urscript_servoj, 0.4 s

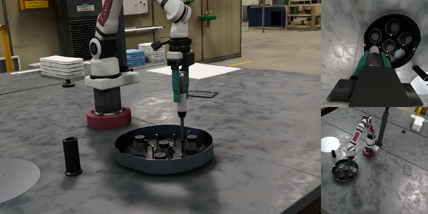R joints -2 24 103 -17 62 -27, 391 12 163, 0 0 -100, 21 -98 0, 35. Camera 1169 -741 435, -73 63 -27, 66 75 -5
servoj([-0.0302, 0.4245, 1.7933, -0.2921, 1.0853, -0.4670])
rq_move(142)

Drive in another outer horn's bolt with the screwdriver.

servoj([-0.0250, 0.4365, 1.7779, -0.2950, 1.0884, -0.4722])
rq_move(255)
